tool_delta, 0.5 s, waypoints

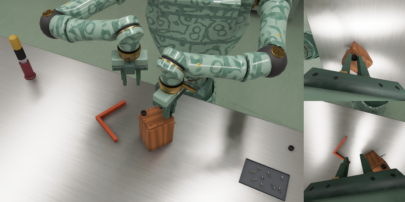R -67 744 689, 0 100 -1, 100 0 3, 34. L 56 757 569, 0 100 0, -62 0 -79, 19. Base. Camera 933, 0 78 63, 100 0 0

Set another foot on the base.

R500500500 L504500516500500500481 B500500500
